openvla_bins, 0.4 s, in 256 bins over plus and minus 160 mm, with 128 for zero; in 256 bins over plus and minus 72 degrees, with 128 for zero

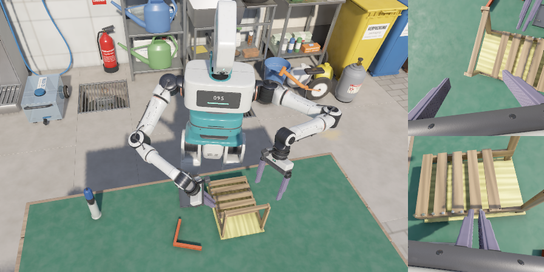R 40 325 1521, 50 53 69, 1 79 -61, 11. L 277 226 1366, -17 87 47, -59 -47 66, 116. Base. Camera 1395, 4 -70 -71

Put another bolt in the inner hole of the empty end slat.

103 113 145 160 147 170 22 128 128 128 128 128 128 231 128 128 128
